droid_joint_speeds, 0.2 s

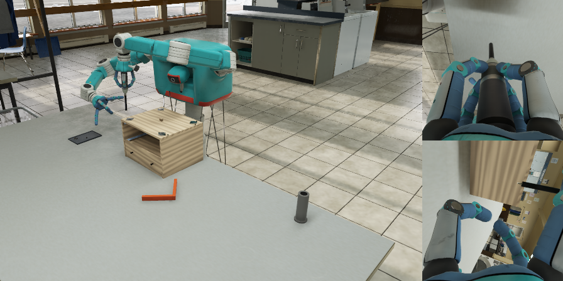R joints 42 62 -53 95 -35 51 129, 448 -169 916, -1 95 -32, 62 25 74, 9, tips 0 -11 111, 96 0 108, 0 11 111, -96 0 108. L joints 107 23 -73 79 -73 88 127, 428 -49 1077, 1 -10 -100, 67 74 -7, 22, tips 0 15 122, 17 0 122, 0 -20 122, -19 0 122. Torso joints 429. Base. Camera 1450 1383 1588, -68 -59 -43, -65 76 0

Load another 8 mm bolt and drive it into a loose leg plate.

[-0.01, 0.03, 0.32, -0.01, -0.70, 0.31, -1.08, 0.93, 0.000, 0.000, 0.000, 0.000, 0.000, 0.000, 0.000, 0.000, 0.000, 0.000, 0.000, 0.000, -0.05, 0.07, 0.17, 0.17, -0.05, 0.17, -1.68, 0.94, 0.000, 0.000, 0.000, 0.000, 0.000, 0.000, 0.000, 0.000, 0.000, 0.000, 0.000, 0.000, 0.005, 0.000, 0.000, 0.00]
